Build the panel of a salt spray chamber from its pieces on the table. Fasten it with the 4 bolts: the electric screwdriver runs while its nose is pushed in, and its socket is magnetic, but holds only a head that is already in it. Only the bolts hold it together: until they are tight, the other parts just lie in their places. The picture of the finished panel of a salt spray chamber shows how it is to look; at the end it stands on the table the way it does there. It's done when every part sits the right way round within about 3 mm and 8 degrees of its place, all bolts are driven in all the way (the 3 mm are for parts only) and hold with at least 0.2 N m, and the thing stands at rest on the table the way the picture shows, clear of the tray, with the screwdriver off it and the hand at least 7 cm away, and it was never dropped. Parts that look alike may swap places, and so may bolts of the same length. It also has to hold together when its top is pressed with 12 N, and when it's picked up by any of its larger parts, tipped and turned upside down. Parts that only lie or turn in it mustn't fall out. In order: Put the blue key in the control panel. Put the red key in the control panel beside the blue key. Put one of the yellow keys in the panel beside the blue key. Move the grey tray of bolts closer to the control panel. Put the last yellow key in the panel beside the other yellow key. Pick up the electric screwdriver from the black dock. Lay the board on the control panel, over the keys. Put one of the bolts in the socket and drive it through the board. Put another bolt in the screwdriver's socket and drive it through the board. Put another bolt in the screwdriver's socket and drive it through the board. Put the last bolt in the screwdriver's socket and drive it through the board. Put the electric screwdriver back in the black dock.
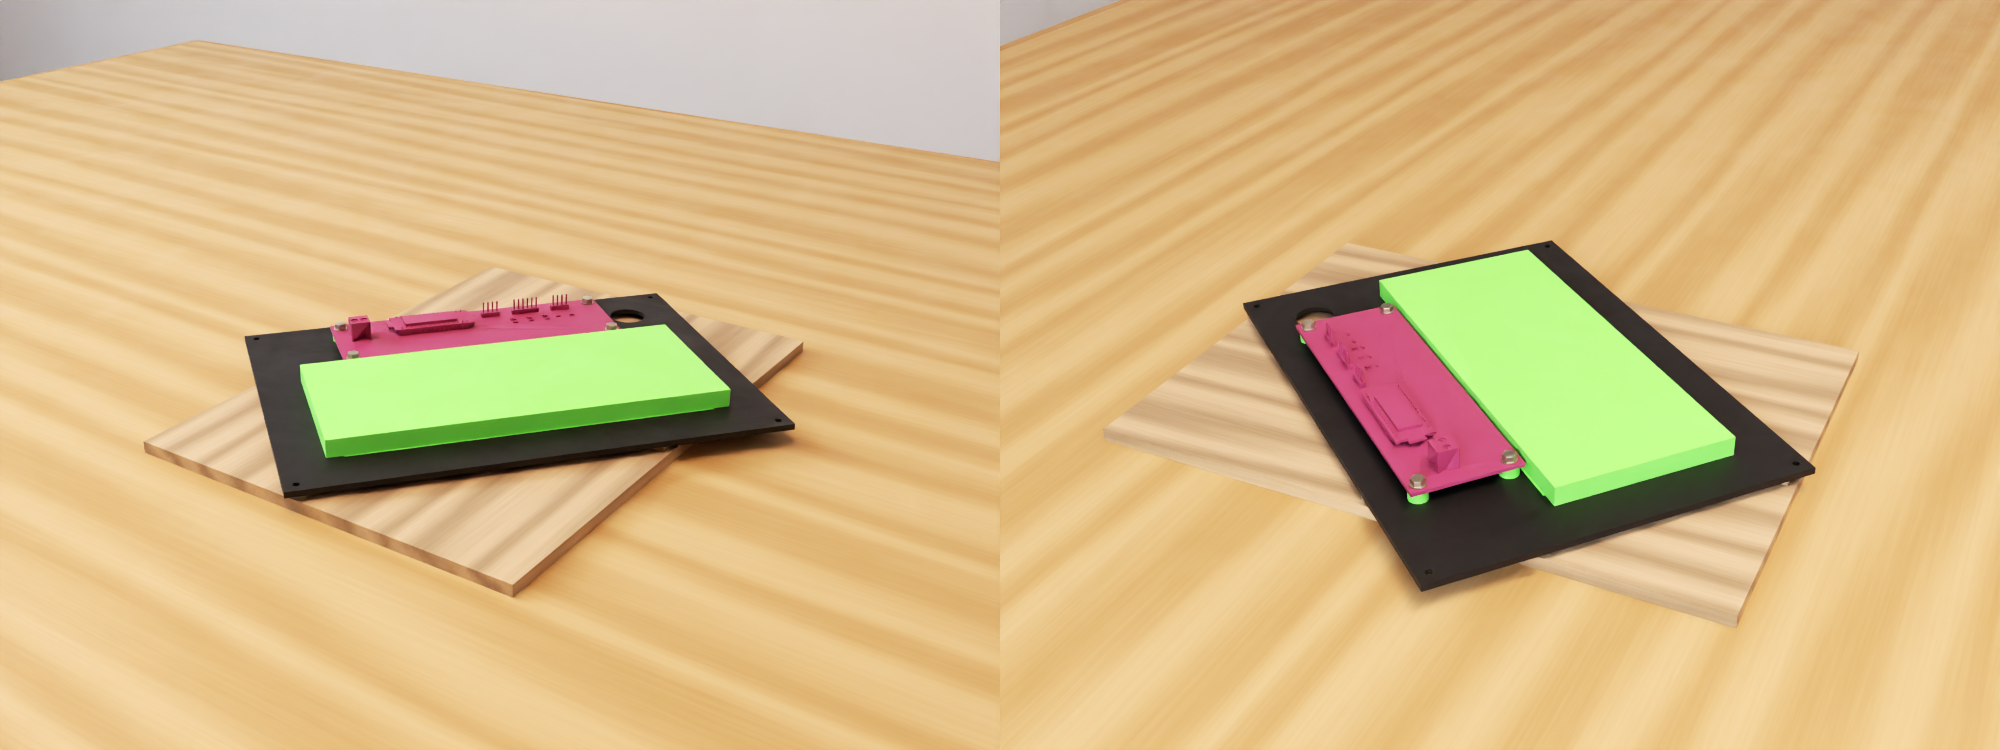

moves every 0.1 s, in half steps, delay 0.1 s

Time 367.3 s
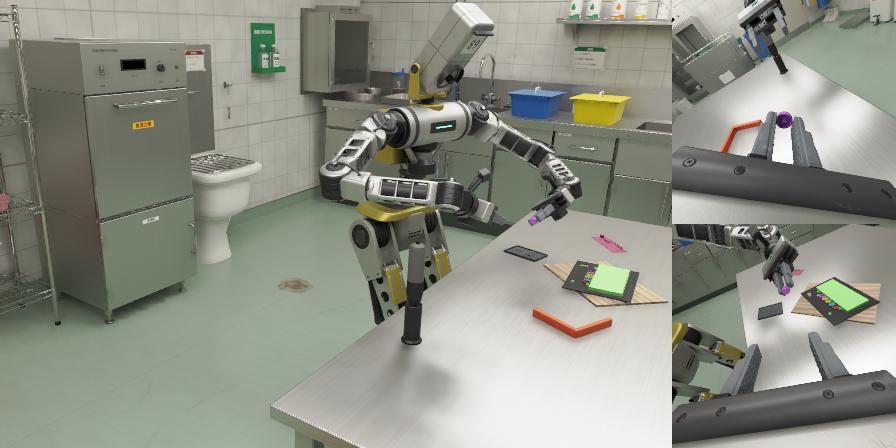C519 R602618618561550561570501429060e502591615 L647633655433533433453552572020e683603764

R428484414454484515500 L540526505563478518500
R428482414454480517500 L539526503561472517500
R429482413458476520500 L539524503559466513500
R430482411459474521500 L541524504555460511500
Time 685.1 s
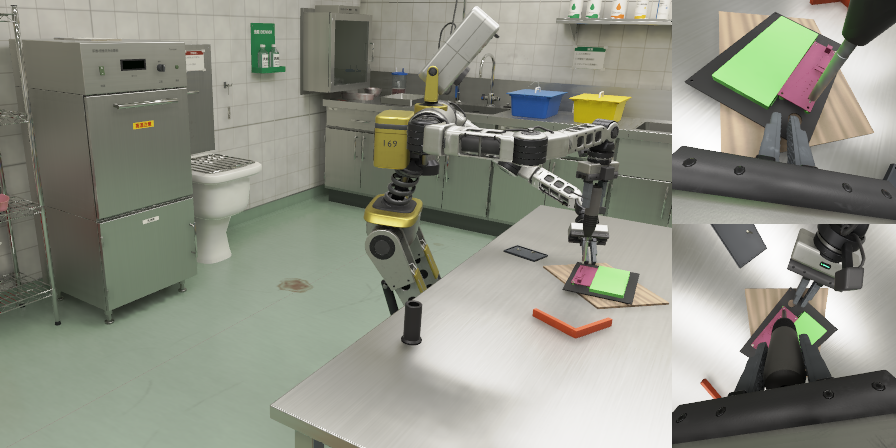C519 R688622666500600500592500540037e627574629 L697669672485561422402500518010e656611762

hold
hold
hold
hold
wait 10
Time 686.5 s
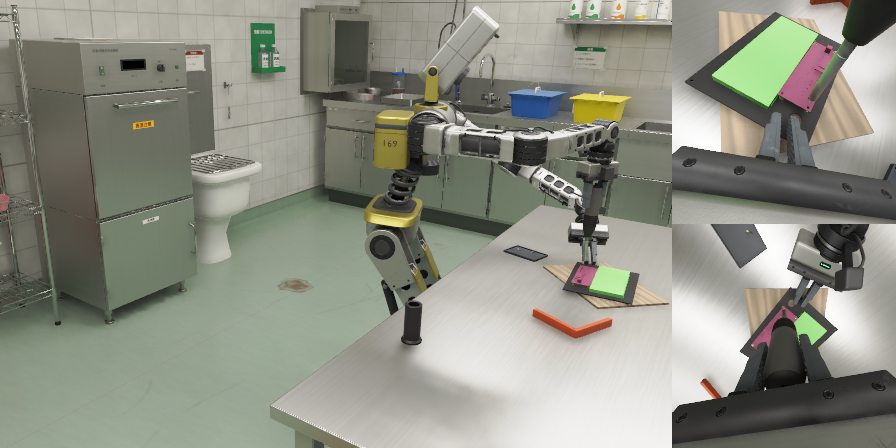C519 R688622666500600500592500540037e627574629 L697669672485561422402500518010e656611762

hold
hold
hold
hold
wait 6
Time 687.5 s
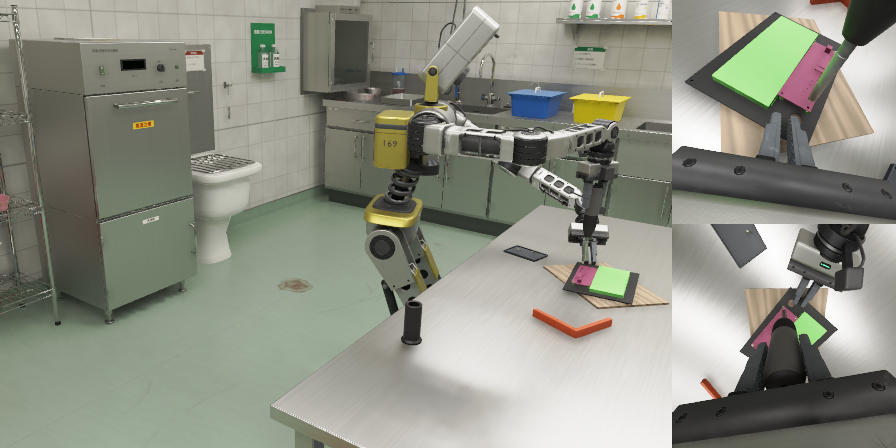C519 R688622666500600500592500540037e627574629 L697669672485561422402500518010e656611762

hold
hold
hold
hold
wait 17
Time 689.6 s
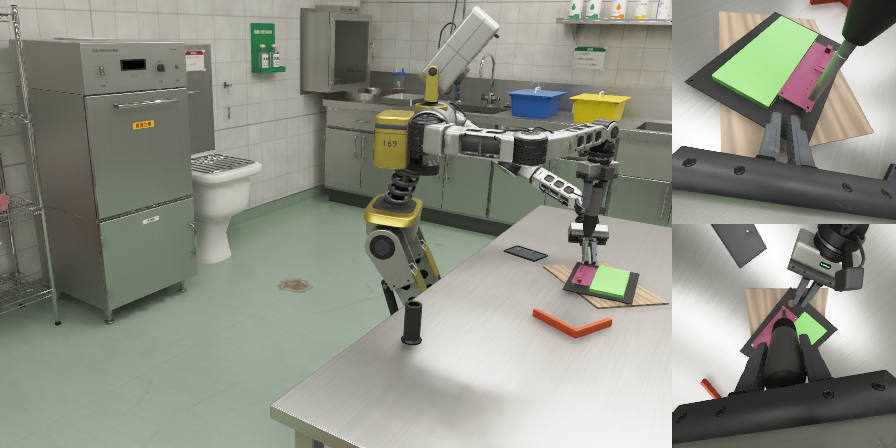C519 R688622666500600500592500540037e627574629 L697669672485561422402500518010e656611762

hold
hold
hold
hold
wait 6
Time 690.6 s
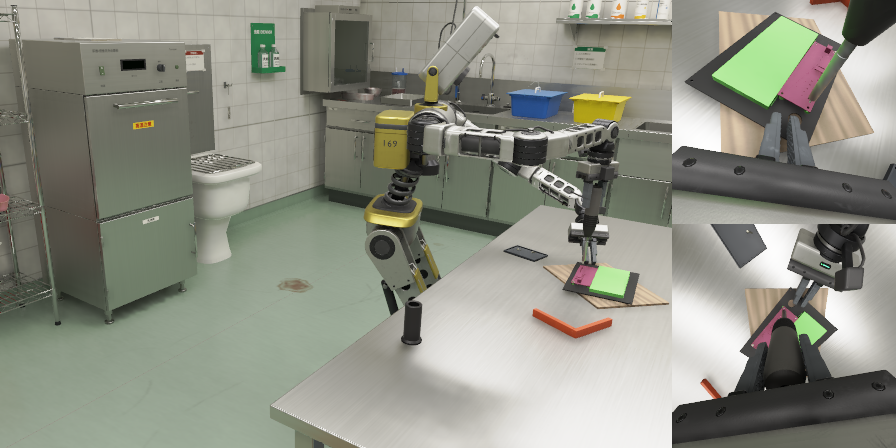C519 R688622666500600500592500540037e627574629 L697669672485561422402500518010e656611762

hold
hold
hold
hold
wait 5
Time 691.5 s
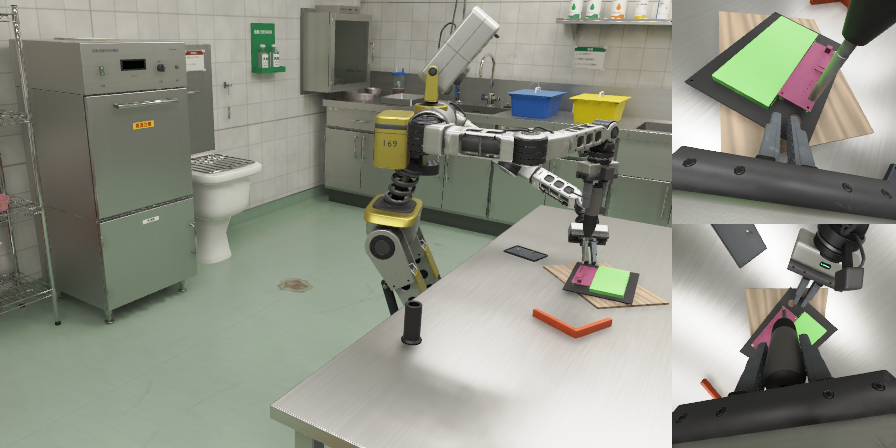C519 R688622666500600500592500540037e627574629 L697669672485561422402500518010e656611762

hold
hold
hold
hold
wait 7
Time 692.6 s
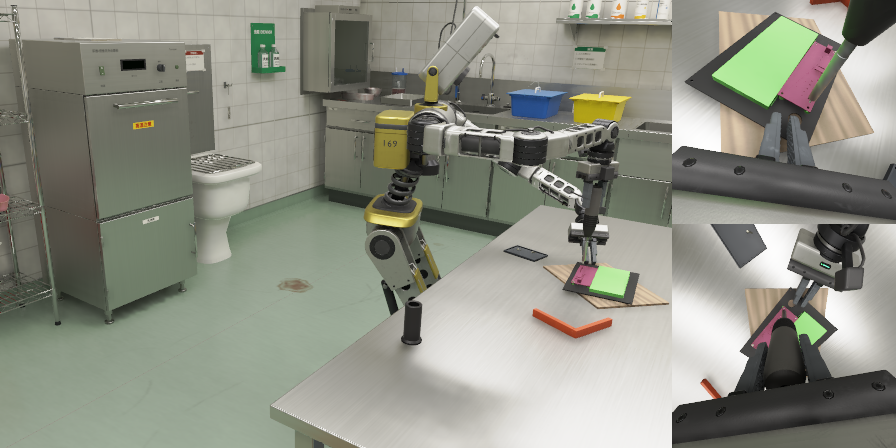C519 R688622666500600500592500540037e627574629 L697669672485561422402500518010e656611762

hold
hold
hold
hold
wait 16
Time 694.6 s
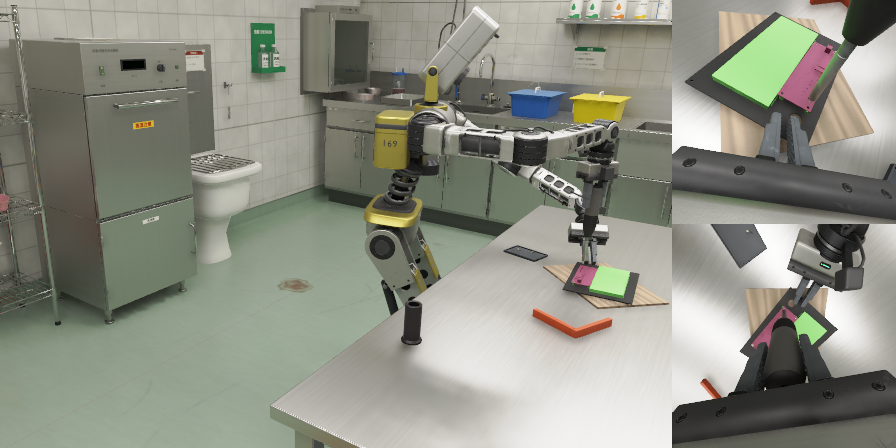C519 R688622666500600500592500540037e627574629 L697669672485561422402500518010e656611762

hold
hold
hold
hold
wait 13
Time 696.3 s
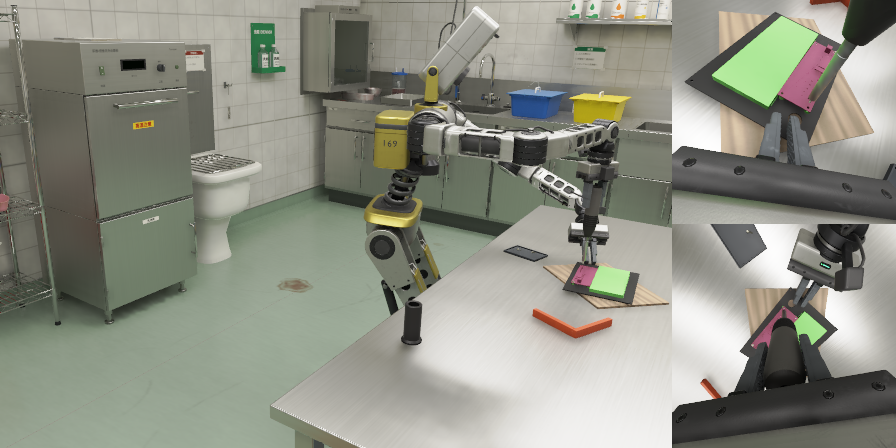C519 R688622666500600500592500540037e627574629 L697669672485561422402500518010e656611762

hold
hold
hold
hold
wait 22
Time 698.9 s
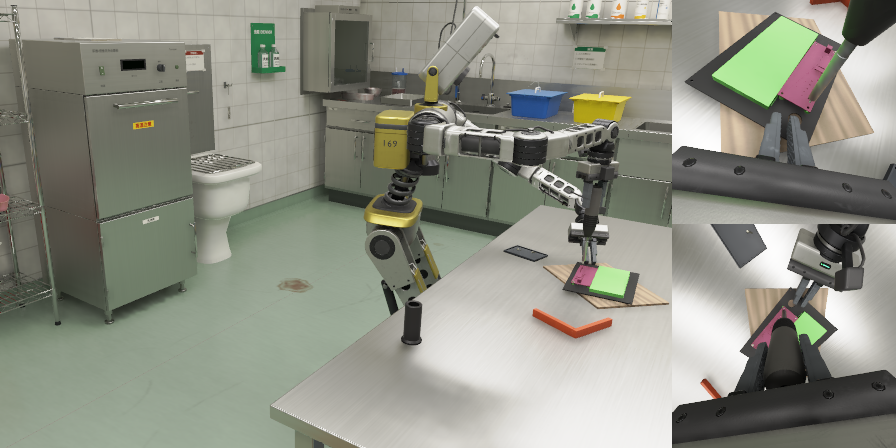C519 R688622666500600500592500540037e627574629 L697669672485561422402500518010e656611762

hold
hold
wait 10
R502500501
R501502503
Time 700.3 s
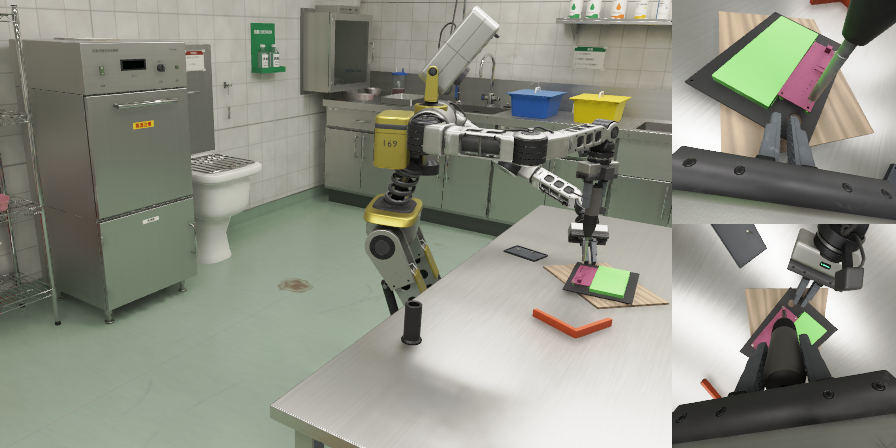C519 R688622666500600500592500540037e627574629 L697669672485561422402500518010e656611762

R499504504
R499504504
R499504504
R501504503
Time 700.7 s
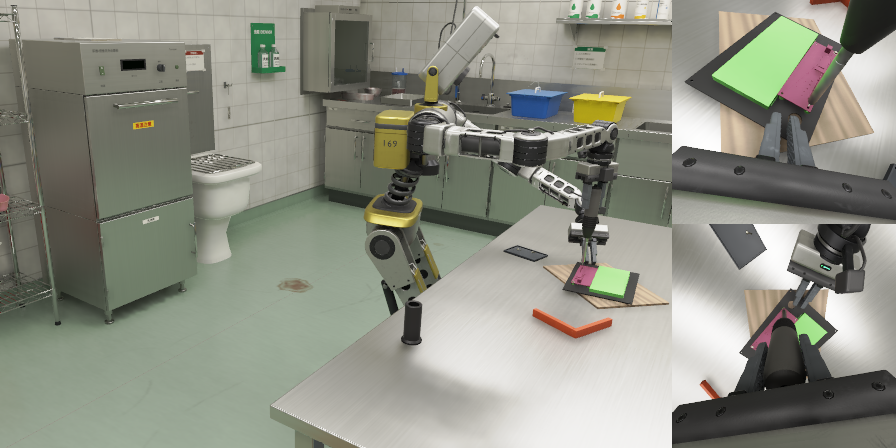C519 R688624667500600500592500540037e627575630 L697669672485561422402500518010e656611762

R500504500
R501504498
hold
hold
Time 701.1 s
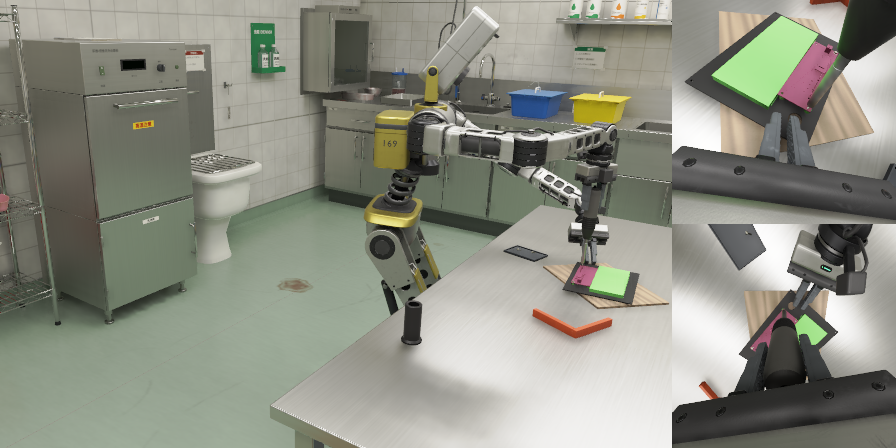C519 R688624667500600500592500540037e627575630 L697669672486561422402500518010e656611762

hold
hold
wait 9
R501496498
R501494498
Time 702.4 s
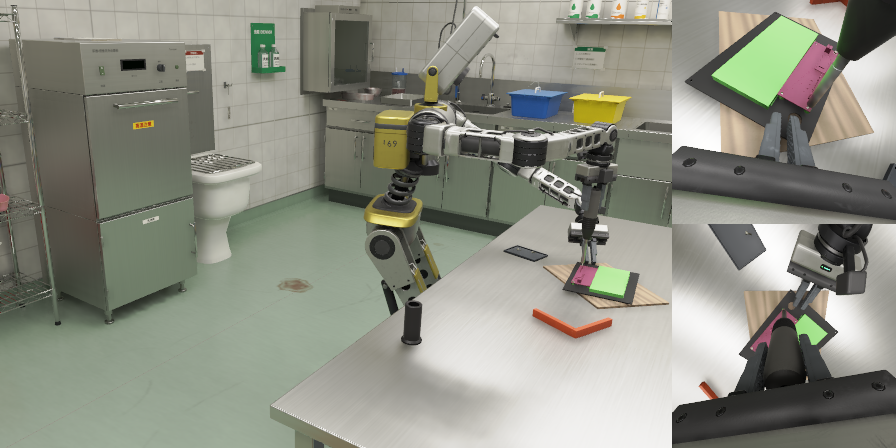C519 R688624667500600500592500540037e627575630 L697669672486561422402500518010e656611762

R501494498
hold
R500498500
R500502500
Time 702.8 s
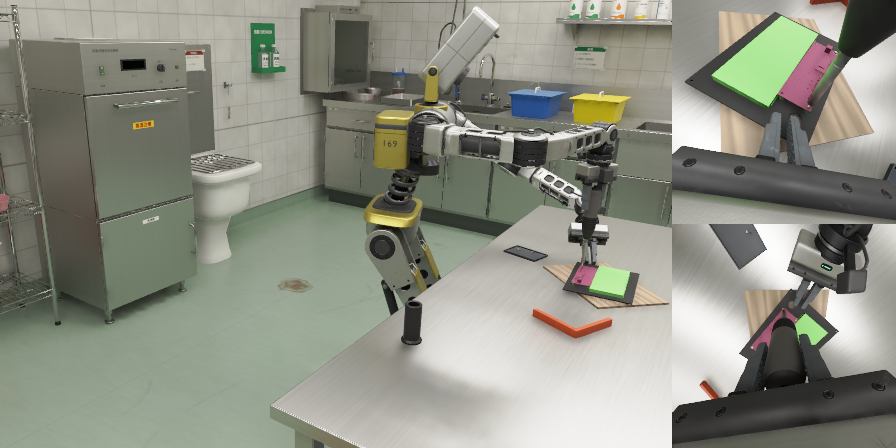C519 R688624667500600500592500540037e627575630 L697669672485561422402500518010e656611762

R500504500
R500502500
R500500500
hold
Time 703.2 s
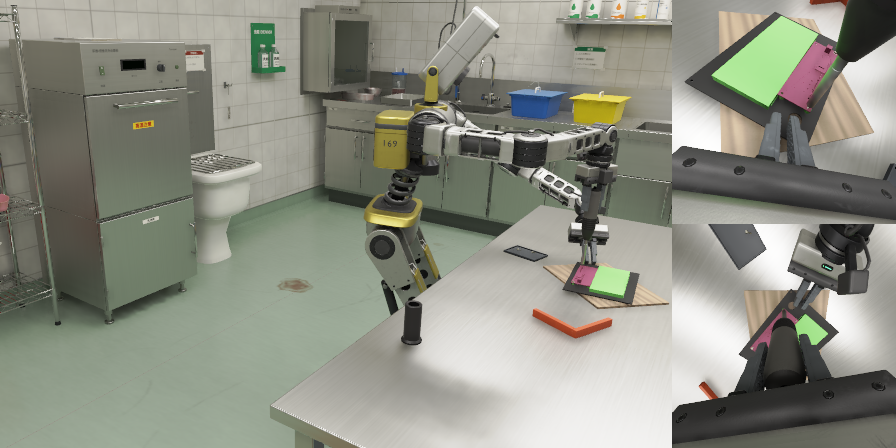C519 R688625667500600500592500540037e627576629 L697669672485561422402500518010e656611762

hold
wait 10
R505498496502500504500
R510500492504500508500
R514500490506500509500
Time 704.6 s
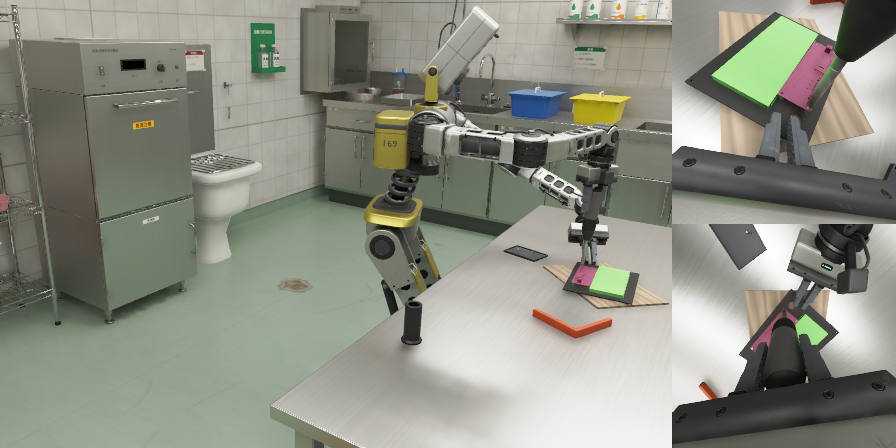C519 R689625666498600501592501540037e627576630 L697669672486561422402500518010e656611762

R515500488506500509500
R515498488508500510500
R515500488506500509500
R514500490506500509500
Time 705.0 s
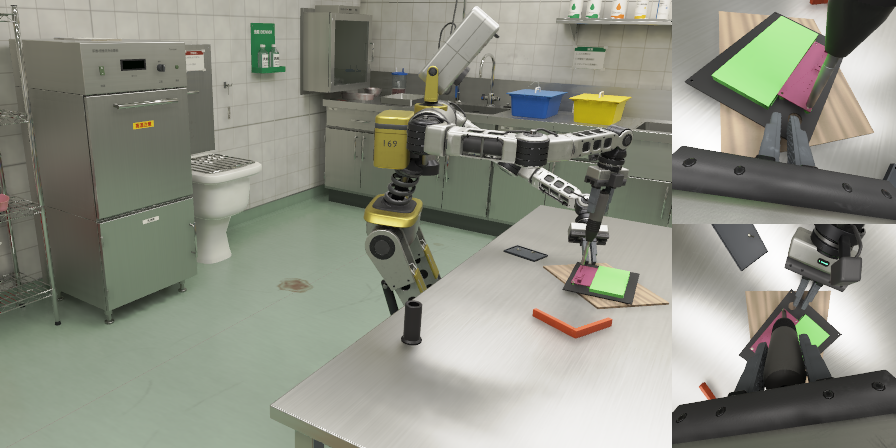C519 R692626664491599507592506540037e630576634 L697669672485561422402500518010e656611762

R514500490506500509500
R512500493504500508500
R508500496504500505500
R502500497
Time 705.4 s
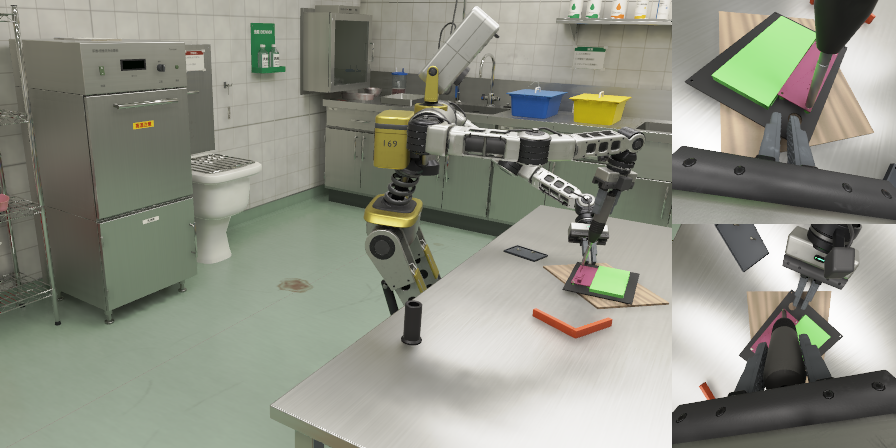C519 R695626662485598511591510540037e633576640 L697669672485561422402499518010e656611762

R501502498
hold
R500502500
hold
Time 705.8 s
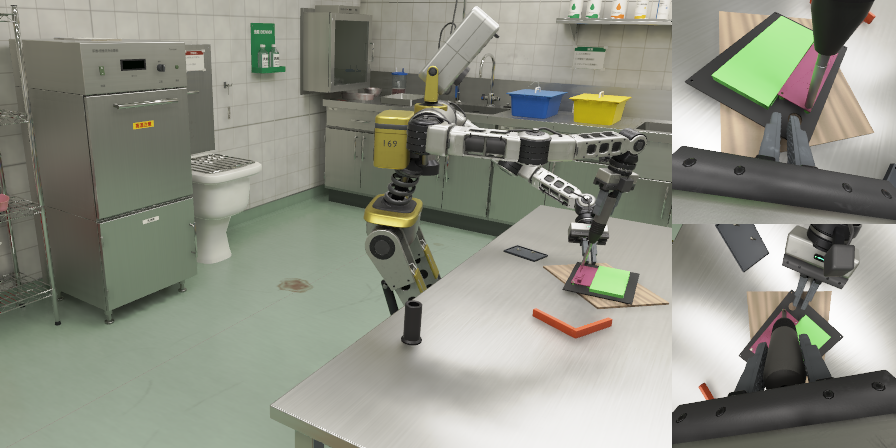C519 R695627662484598511591510540037e633576641 L697669672485561422402500518010e656611762

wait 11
R500502500
hold
R497504501
R495504504497500498500
